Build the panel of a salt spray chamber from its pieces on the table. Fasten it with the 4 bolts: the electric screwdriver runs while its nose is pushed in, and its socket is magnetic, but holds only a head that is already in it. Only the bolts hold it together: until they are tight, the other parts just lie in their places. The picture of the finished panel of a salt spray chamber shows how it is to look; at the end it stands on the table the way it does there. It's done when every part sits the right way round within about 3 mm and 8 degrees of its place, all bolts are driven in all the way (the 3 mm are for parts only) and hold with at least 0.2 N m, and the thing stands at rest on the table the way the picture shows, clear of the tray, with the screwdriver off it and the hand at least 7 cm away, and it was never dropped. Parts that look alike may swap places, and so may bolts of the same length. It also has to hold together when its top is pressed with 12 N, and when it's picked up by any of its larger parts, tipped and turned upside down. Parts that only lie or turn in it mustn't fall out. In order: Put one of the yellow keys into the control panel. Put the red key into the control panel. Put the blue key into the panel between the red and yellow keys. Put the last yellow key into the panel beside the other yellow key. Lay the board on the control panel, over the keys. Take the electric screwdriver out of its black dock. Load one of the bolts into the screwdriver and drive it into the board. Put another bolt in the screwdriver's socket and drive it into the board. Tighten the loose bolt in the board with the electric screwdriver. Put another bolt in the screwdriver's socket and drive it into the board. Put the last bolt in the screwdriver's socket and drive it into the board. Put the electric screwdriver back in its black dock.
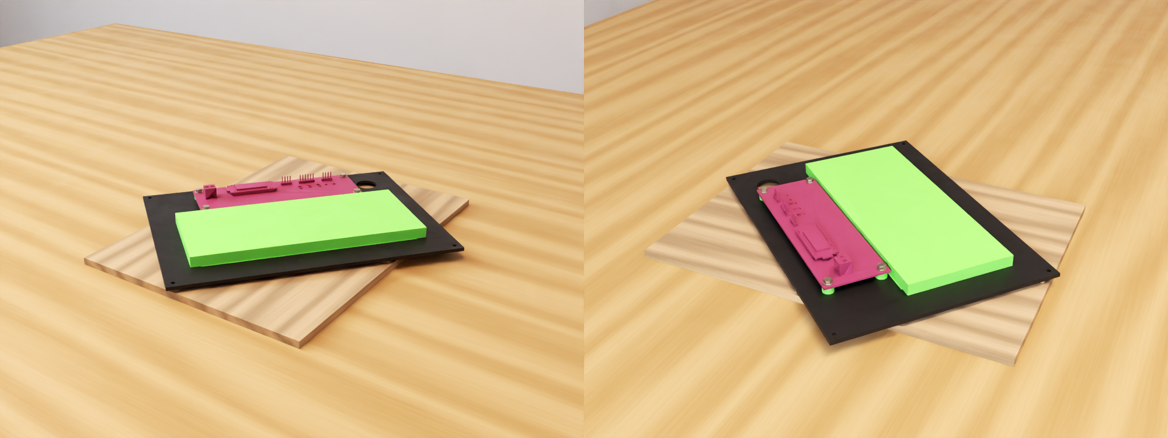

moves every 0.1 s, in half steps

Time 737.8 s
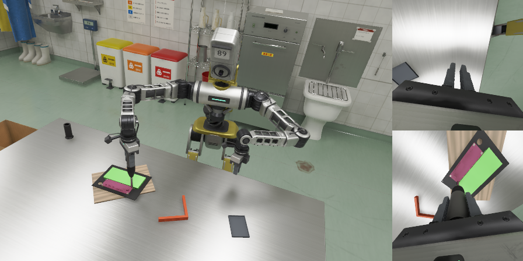C533 R446705488500600500444500583037e435653560 L575725508500600500556500583012e645674523

hold
R500510500
hold
hold
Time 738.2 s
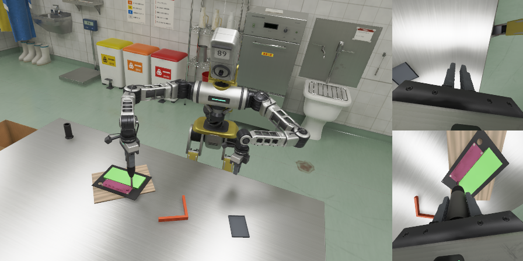C533 R446706488500600500444500583037e435653559 L575725508500600500556500583012e645674523

hold
hold
hold
hold
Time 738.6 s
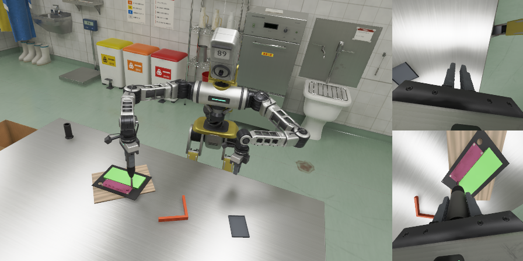C533 R446706488500600500444500583037e435654559 L575725508500600500556500583012e645674523

R500510500
hold
hold
hold
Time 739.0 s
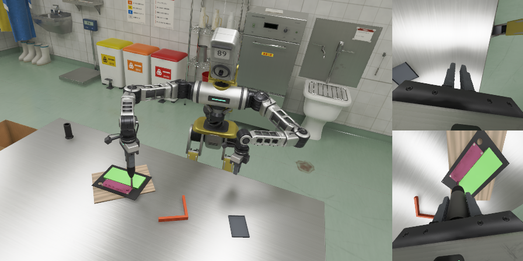C533 R446706488500600500444500583037e435654559 L575725508500600500556500583012e645674523

hold
hold
hold
R500510500
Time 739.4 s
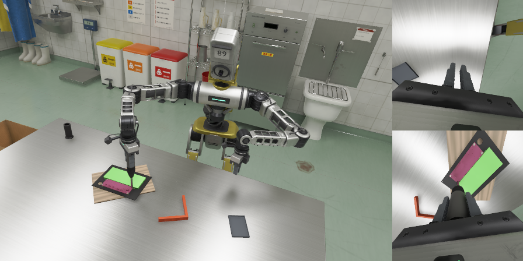C533 R446706488500600500444500583037e435654559 L575725508500600500556500583012e645674523

R500506500
hold
hold
R497508501
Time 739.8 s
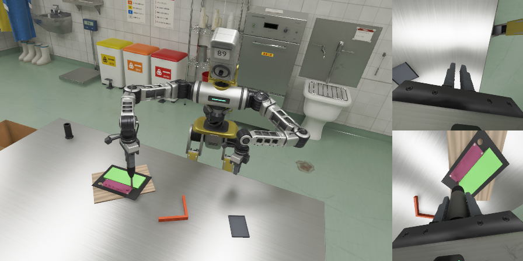C533 R446706488500600500443500582037e435654559 L575725508500600500556500583012e645674523

hold
R499508502
R502508501500500500500
hold
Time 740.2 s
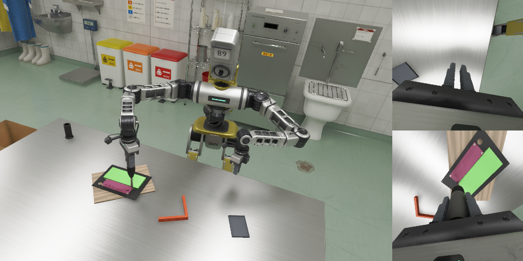C533 R446706488500600500444500583037e435654560 L575725508500600500556500583012e645674523

hold
hold
hold
hold
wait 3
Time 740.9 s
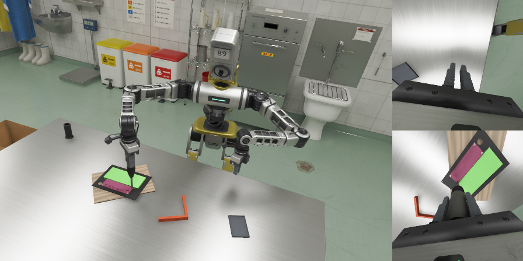C533 R446706488500600500444500583037e435654560 L575725508500600500556500583012e645674523

hold
hold
R501506503499500502500
R504500509494500504500
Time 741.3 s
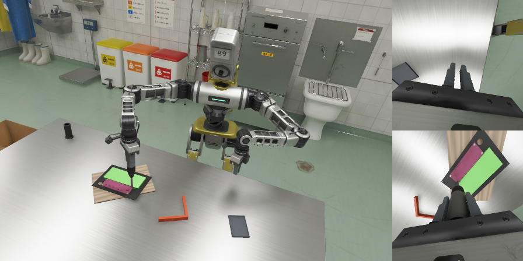C533 R446706489499600499444500583037e435654560 L575725508500600500556500583012e645674523

R510496516489500508500
R514496525483500512500
R518500531479500516500
R522502536476502517500
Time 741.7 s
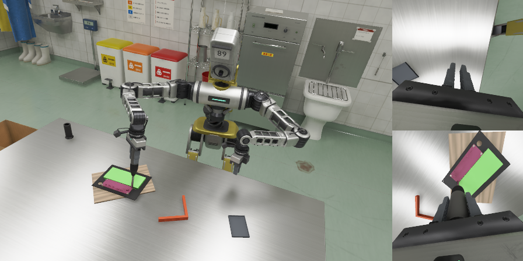C533 R450706494489598485443506582037e430653568 L575725508500600500556500583012e645674523

R524504537475502519500
R523506534478500518500
R520504528481500515500
R514500521487500509500
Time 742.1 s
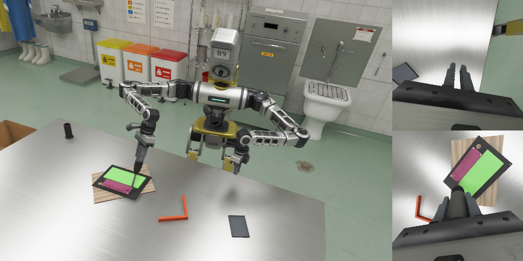C533 R455707501478592469442513580037e426655576 L575725508500600500556500583012e645674523

R507494513493500505500
R503488504
R500486500
hold
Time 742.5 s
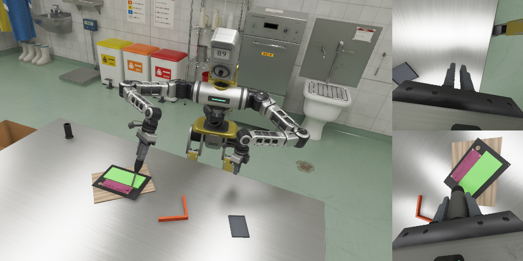C533 R455706502476591467442514580037e426655578 L575725508500600500556500583012e645674523

R502494501
hold
hold
hold
R500498500
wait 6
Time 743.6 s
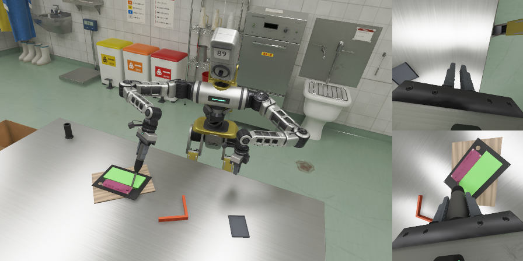C533 R455706502476591467442514580037e426655578 L575725508500600500556500583012e645674523

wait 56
R500492500
R501484498
R503468499504500497500
R503454504510502494500
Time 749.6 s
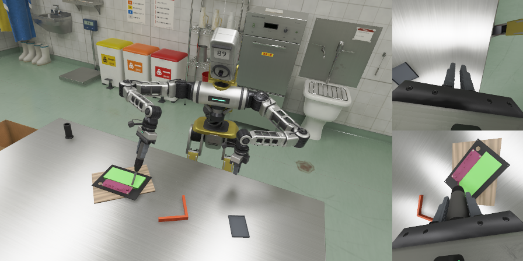C533 R455703501477592468442513580037e426654577 L575725508500600500556500583012e645674523

R504436506521502486500
R505420507531500478500
R508412506536498473500
R510418507531500478500e522464466
